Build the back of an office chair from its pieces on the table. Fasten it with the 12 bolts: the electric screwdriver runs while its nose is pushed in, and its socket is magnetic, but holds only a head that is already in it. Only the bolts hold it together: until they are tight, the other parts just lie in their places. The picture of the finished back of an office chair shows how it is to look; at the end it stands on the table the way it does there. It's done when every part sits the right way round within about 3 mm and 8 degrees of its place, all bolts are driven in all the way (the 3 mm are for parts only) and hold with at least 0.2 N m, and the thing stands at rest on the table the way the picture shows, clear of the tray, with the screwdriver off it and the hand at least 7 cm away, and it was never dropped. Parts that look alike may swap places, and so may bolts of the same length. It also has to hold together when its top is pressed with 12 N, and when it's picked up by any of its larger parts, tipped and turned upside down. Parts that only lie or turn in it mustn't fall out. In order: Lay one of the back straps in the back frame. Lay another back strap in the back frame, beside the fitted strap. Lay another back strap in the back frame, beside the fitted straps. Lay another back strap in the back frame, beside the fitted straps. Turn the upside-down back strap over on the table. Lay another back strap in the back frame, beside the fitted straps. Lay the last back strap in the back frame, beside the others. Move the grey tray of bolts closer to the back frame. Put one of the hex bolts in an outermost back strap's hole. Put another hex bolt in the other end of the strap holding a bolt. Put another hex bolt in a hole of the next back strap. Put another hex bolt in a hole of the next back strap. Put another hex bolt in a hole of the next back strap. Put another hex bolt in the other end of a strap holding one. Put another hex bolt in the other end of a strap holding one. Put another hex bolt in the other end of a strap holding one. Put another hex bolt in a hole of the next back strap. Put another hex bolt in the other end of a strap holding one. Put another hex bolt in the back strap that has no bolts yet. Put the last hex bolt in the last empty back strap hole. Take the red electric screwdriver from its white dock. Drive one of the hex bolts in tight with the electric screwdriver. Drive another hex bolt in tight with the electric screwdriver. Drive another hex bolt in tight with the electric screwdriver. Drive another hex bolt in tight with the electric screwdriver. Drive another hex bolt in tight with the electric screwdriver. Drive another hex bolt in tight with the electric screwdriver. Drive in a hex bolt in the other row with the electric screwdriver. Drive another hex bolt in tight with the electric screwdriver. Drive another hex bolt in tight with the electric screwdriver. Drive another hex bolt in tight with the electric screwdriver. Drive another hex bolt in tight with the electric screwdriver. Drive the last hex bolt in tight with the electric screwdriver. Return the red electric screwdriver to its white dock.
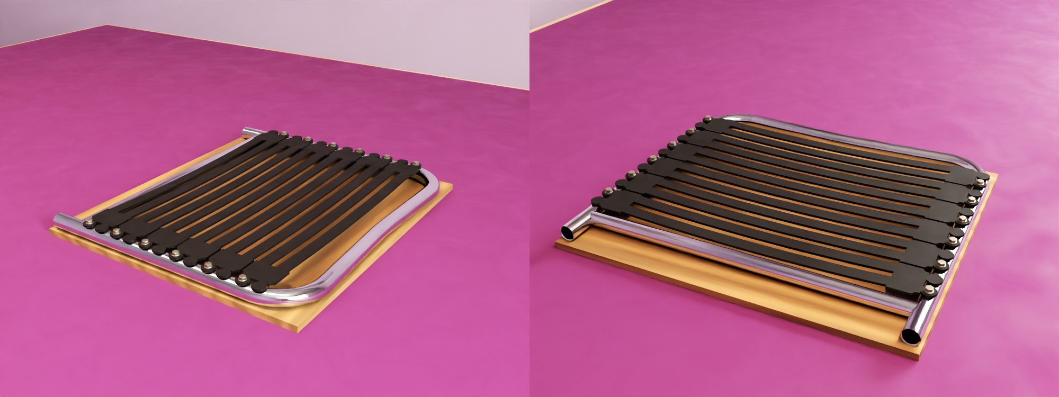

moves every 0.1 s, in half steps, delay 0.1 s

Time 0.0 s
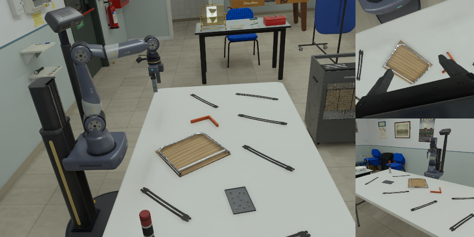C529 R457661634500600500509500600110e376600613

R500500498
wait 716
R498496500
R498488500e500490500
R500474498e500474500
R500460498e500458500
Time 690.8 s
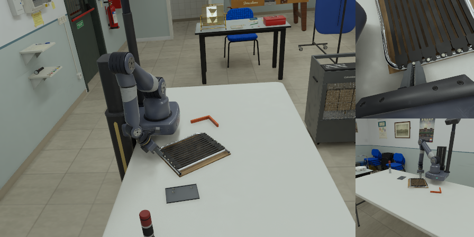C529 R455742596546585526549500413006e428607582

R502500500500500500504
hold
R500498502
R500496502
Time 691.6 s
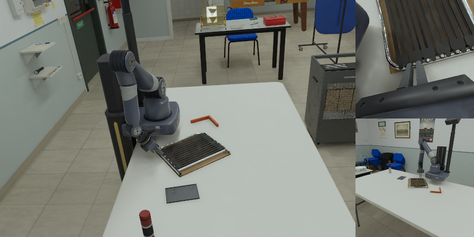C529 R455740596546585526549500413010e429606583

R502492498
hold
hold
R500500500
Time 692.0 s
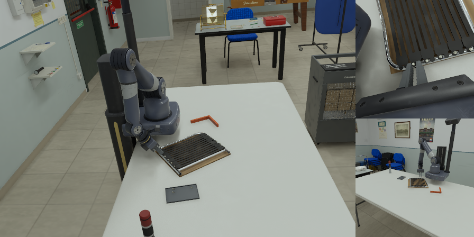C529 R455738595546585526549500413010e430604584

hold
hold
hold
hold
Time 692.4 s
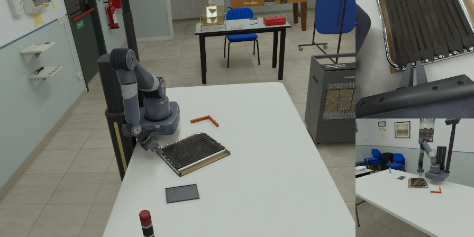C529 R455738595546585526549500413010e430604584

hold
hold
hold
hold
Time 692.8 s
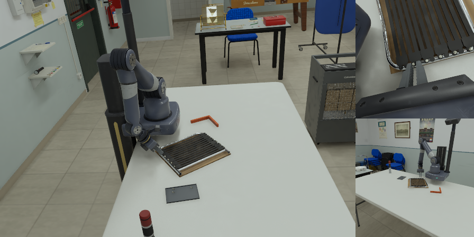C529 R455739595546585526549500413010e430604584

hold
hold
hold
hold
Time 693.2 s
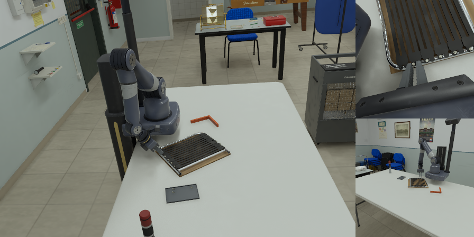C529 R455739595546585526549500413010e430604584

hold
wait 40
R504492496496496500500
R507482488488488499500
R515480473478476493500
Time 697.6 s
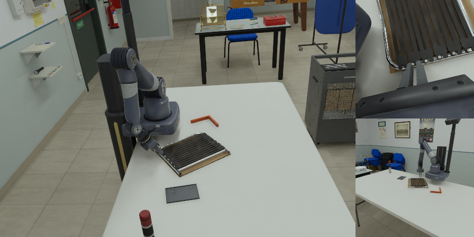C529 R455737594545586525552498414010e430603585

R524484459467462487500
R532488449459450484500
R536492442457446484500
R539496438455444482500
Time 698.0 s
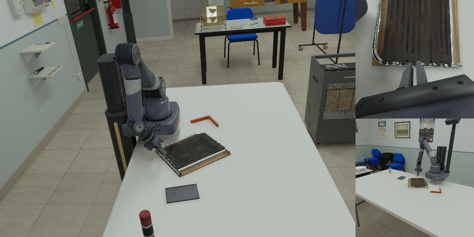C529 R461734585547587517574472438010e435600587

R543500438455444484500
R545502436453444484500
R545502436453446486500
R543502432449446486500
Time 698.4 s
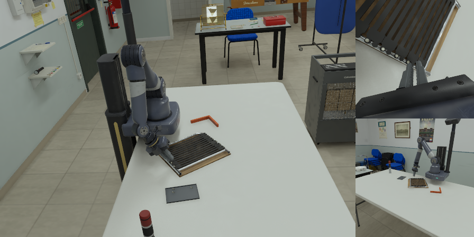C529 R470734571552585508585449487010e441601584

R541498430449446488500
R537498432450448490500
R541500432448448490500
R541502432448450490500
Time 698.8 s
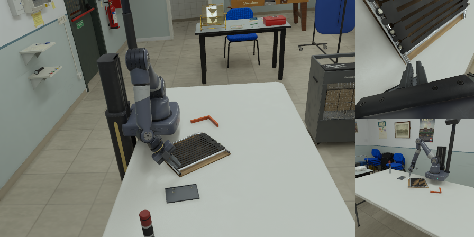C529 R479734555558582499575448541010e446605580

R541504432446450492500
R539508434446452494500
R535514436444454494500
R530518443448458496500
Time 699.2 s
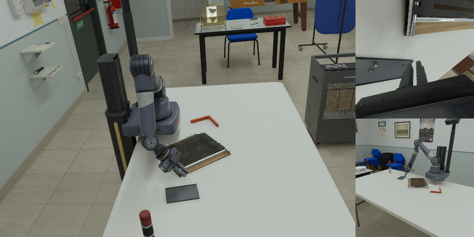C529 R488736540564576490548470582010e450610575

R524520455456464498500
R517516469468474499500
R509512482478484501500
R504506492488492501500
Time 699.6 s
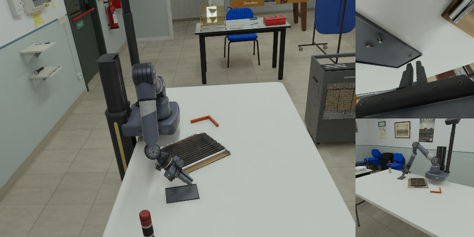C529 R493740531569571485526496597010e452618570

hold
hold
hold
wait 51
R500504502498498500500
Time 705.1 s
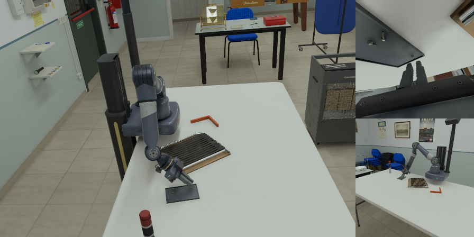C529 R493741530569571484524499597010e452620569

R500510502498496500500
R500510500
R500508500
R500506502
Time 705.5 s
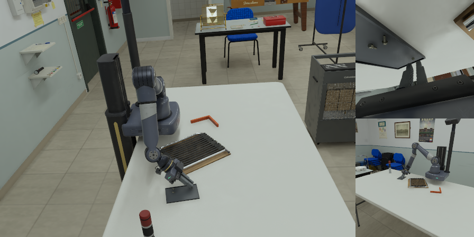C529 R493743530569570484522500598010e452621568

R500506502
R500506502
R500504502
R500504502
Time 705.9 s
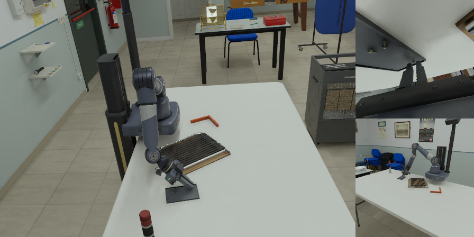C529 R493744530569570484522500598010e452622568

R500504502
hold
R500502500
hold
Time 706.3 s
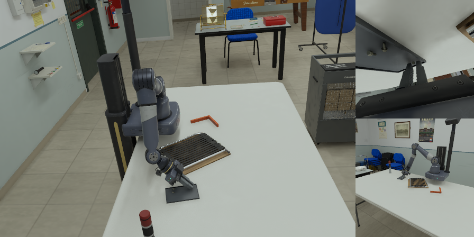C529 R493745531569570484522500597010e452623567

hold
R500498502500500500490
hold
hold
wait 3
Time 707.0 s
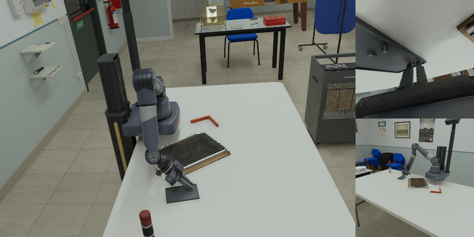C529 R493745531569570484522500597007e452623567

hold
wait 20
R502496502
R502492502
R500488500
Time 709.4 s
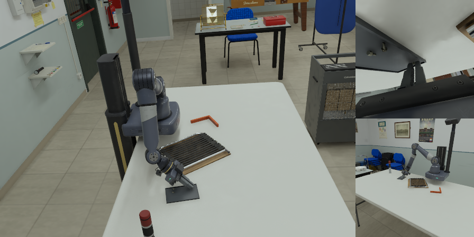C529 R493745531569570484522500597006e452623567

R500484502500500502500
R505482518502496506500
R510482538503492512500
R517482559503488522500
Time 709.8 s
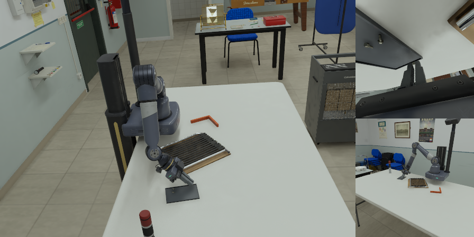C529 R494741533567573486520500598006e453620569

R523482581505482530500
R528484593505480534500
R528488599504480536500
R528496595502482536500
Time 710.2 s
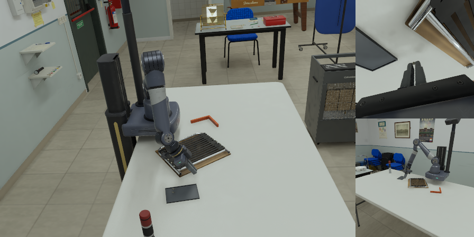C529 R499738551550586496508500600006e462608578

R526498589501482532500
R524498587501482530500
R524496587499482530500
R523498579497484528500
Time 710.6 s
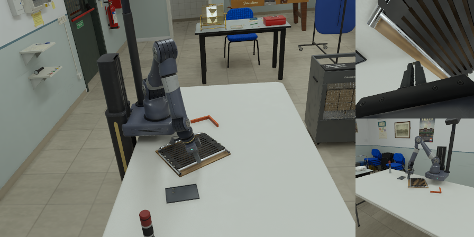C529 R504738571527596502494500600006e476600590

R521500571497486524500
R521502567497488522500
R519502565499488522500
R517502567497488524500
